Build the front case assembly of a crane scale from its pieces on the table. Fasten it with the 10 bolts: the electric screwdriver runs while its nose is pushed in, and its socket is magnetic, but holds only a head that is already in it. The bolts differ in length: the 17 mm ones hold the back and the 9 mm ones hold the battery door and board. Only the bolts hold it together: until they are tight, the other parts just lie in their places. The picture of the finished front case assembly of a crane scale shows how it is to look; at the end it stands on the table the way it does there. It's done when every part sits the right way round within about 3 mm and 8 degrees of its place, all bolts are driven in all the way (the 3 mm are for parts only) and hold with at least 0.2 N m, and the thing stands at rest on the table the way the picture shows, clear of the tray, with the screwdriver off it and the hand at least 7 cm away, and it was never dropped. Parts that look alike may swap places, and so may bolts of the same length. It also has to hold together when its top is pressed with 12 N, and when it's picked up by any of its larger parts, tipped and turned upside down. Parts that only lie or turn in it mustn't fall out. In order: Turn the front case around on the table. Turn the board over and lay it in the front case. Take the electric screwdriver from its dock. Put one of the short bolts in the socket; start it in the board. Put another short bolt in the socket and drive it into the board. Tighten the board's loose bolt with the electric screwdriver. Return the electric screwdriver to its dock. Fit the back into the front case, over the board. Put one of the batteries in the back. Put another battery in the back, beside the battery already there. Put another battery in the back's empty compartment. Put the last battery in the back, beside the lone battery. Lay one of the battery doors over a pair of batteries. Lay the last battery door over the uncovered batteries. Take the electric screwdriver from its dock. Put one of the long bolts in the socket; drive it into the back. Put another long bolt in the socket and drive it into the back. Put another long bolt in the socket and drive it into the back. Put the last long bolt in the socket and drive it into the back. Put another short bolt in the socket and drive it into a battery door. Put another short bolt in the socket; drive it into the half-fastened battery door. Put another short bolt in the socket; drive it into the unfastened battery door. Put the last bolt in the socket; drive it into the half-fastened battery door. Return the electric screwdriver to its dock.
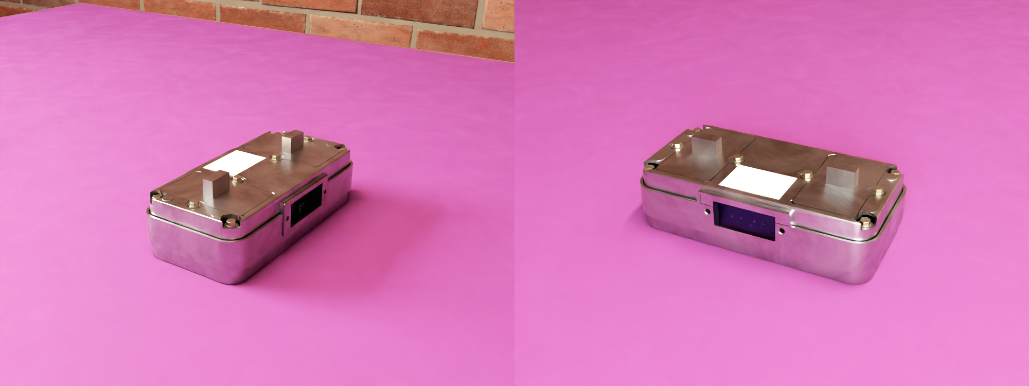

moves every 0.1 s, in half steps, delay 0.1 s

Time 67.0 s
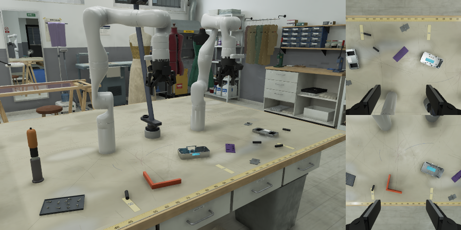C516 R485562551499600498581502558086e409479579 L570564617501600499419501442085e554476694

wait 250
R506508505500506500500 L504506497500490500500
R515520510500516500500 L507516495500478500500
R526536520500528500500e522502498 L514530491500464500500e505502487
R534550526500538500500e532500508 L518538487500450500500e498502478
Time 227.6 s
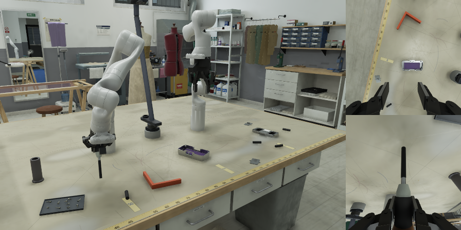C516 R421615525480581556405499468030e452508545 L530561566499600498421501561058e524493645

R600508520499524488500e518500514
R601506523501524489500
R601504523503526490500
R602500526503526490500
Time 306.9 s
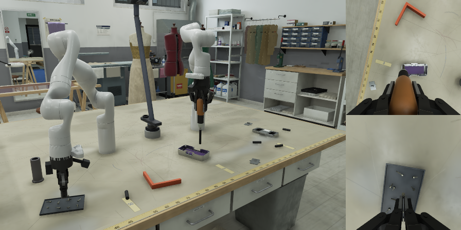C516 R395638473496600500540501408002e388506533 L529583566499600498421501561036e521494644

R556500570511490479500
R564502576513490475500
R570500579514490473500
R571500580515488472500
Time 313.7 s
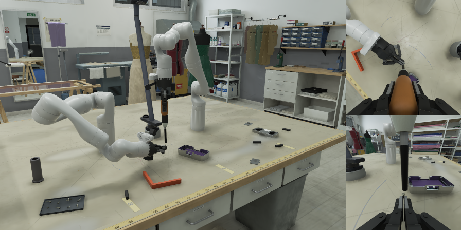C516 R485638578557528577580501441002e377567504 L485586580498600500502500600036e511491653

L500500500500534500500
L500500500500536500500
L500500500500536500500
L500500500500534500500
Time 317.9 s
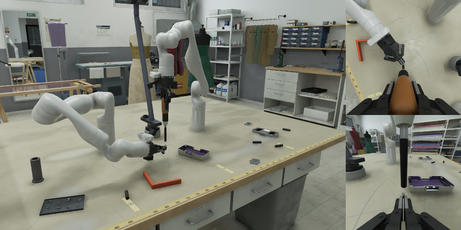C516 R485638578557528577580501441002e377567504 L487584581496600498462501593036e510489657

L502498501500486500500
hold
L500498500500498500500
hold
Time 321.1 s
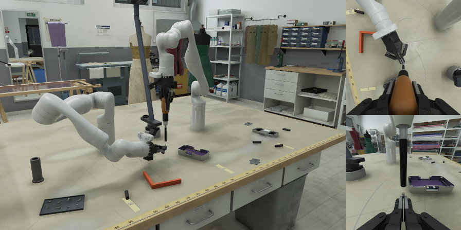C516 R485638578557528577580501441002e377567504 L487584581496600497454501589036e510489657

L499500497500526500500
L499502497500532500500
L500502500500534500500
L500502500500534500500
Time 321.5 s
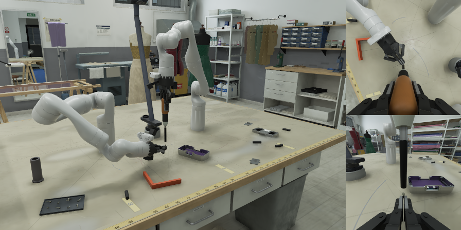C516 R485638578557528577580501441002e377567504 L486585581495600498475501597036e511490656

L499500502500534500500
L500500500500534500500
L500502500500536500500
L500502500500534500500
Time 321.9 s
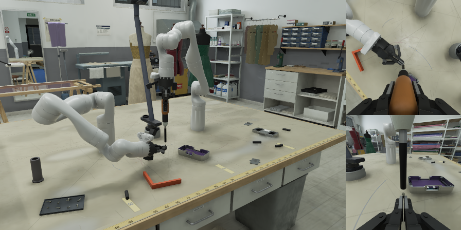C516 R485638578557528577580501441002e377567504 L486586581495600499501501600036e513490654

L499500502500534500500
L500500500500534500500
L500500500500534500500
L500502500500534500500
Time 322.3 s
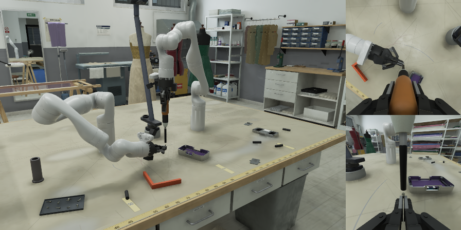C516 R485638578557528577580501441002e377567504 L486587581495600501527500596036e514490653

L500500500499534502500
L500500500499534502500
L500500500500534500500
L500500500500522500500
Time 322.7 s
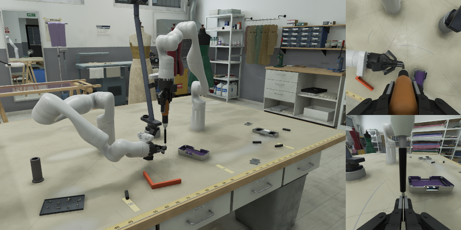C516 R485638578557528577580501441002e377567504 L486587581495600502551501586036e516490652

hold
hold
hold
Le508498497
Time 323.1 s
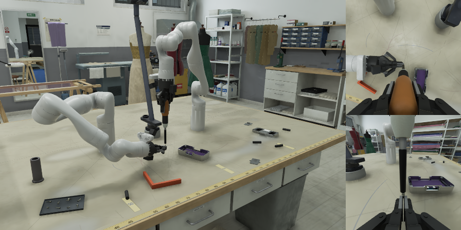C516 R485638578557528577580501441002e377567504 L486587581495600502553501585036e516490652

hold
hold
hold
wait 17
L502500501498500499500
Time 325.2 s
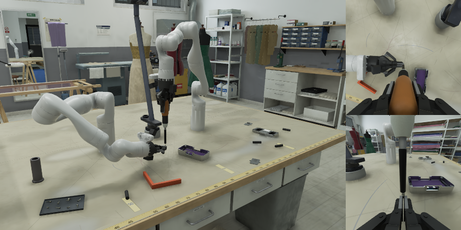C516 R485638578557528577580501441002e377567504 L486587581495600502553501585036e517490651

L502502501
L499504502
L499504502
L499506502
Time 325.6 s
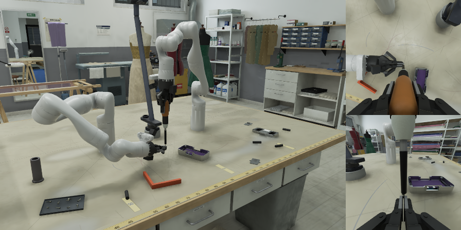C516 R485638578557528577580501441002e377567504 L486588581495600501553502585036e517490652

L502504501
hold
hold
hold
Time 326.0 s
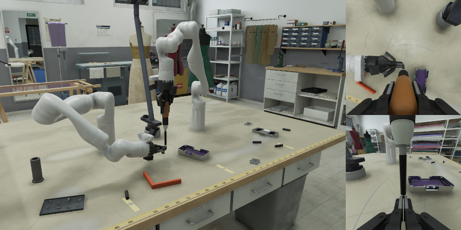C516 R485638578557528577580501441002e377567504 L486589582495600501553501585036e517490652

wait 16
L500494500
hold
L498496499
hold
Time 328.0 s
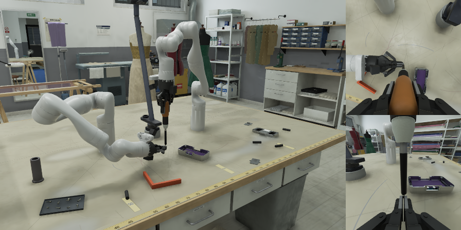C516 R485638578557528577580501441002e377567504 L486589581495600501553502585036e517490652

L500500500
L500500500
L500502500
L500502500500488500500
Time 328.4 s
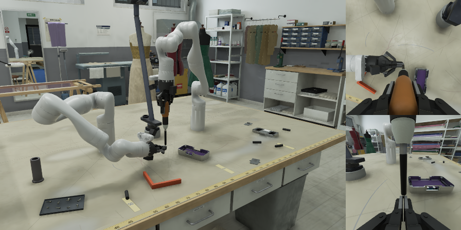C516 R485638578557528577580501441002e377567504 L486589581495600501553502585036e517490652

L500500500500472500500
R500498500 L500498500500464500500
L500498500500464500500
L500498500500464500500
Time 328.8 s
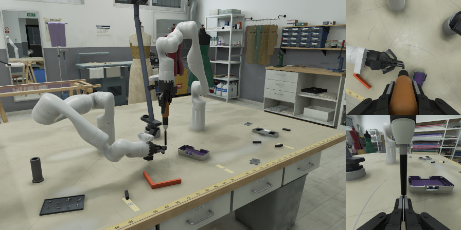C516 R485638578557528577580501441002e377567504 L486589581495600500532502595036e516490653

L500500500500464500500
L498500499500464500500
L497500501500464500500
L500500500501464498500
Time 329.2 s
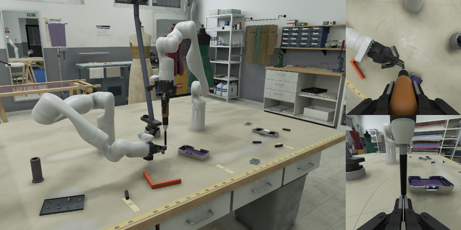C516 R485638578557528577580501441002e377567504 L486589581495600499505502600036e514490654

L500500500500464500500
L500500500500464500500
L500500500500464500500
L500498500500464500500
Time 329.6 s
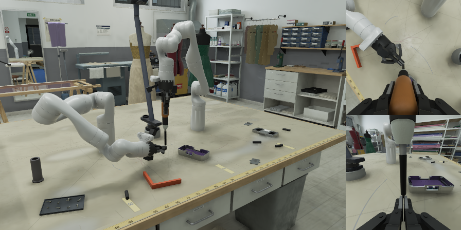C516 R485638578557528577580501441002e377567504 L486590581496600498478501597036e512490655

L501496498500464500500
L500496500498464499500
L501496498500464500500
L498496499500468500500
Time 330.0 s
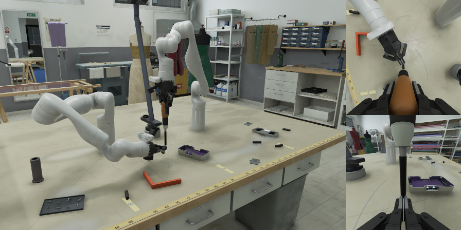C516 R485638578557528578581501441002e377567504 L486589581496600497452501588036e511490656

L499498497500490500500
L500496500498510499500
L500498500500512500500
hold
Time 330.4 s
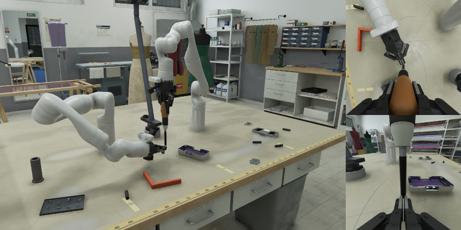C516 R485638578557528577580501441002e377567504 L486590581497600496451501587036e510490656

hold
L500498500
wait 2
Le513498496
hold
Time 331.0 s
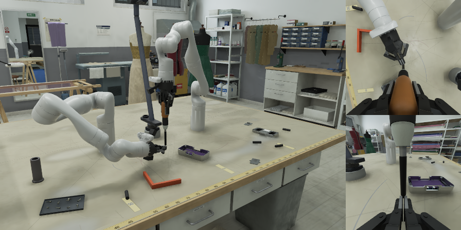C516 R485638578557528577580501441002e377567504 L486590581497600497452501588036e511490656

hold
hold
hold
hold
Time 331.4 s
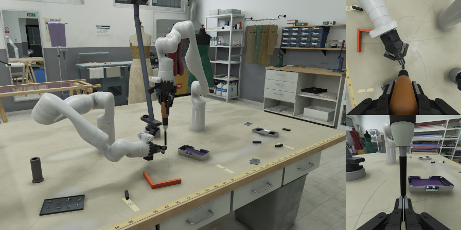C516 R485638578557528577580501441002e377567504 L486590581497600497452501588036e512490655

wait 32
R500500500500500500514
R500500500500500500503
hold
hold
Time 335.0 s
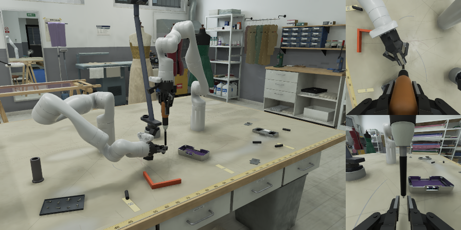C516 R485638578557528577580501441020e377567504 L486590581497600497452501588036e512490655

hold
hold
hold
hold
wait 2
